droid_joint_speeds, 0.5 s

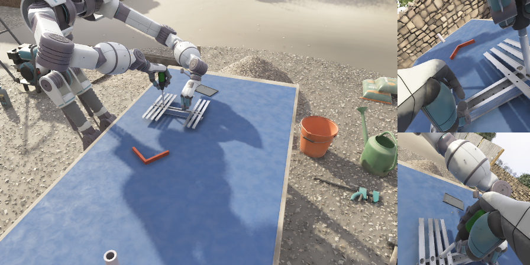R joints 114 49 -118 127 32 -30 55, 569 -18 167, 13 15 -98, 56 81 20, 20, tips 21 36 153, 34 77 155, 9 76 154. L joints 76 29 -70 80 96 -56 -56, 721 -33 45, 0 -14 -99, 0 99 -14, 0, tips 24 -44 133, 27 -72 135, 9 -54 93. Torso joints 491. Base. Camera 1231 -1426 968, -24 77 -59, 95 31 2

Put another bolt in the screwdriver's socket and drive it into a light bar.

[-0.01, 0.00, 0.00, -0.01, -0.01, 0.00, 0.00, 0.95, 0.000, 0.000, 0.000, 0.000, 0.000, 0.000, 0.000, 0.000, 0.000, 0.00, 0.00, 0.00, 0.00, 0.00, 0.00, 0.00, 1.00, 0.000, 0.000, 0.000, 0.000, 0.000, 0.000, 0.000, 0.000, 0.000, 0.000, 0.000, 0.000, 0.000]
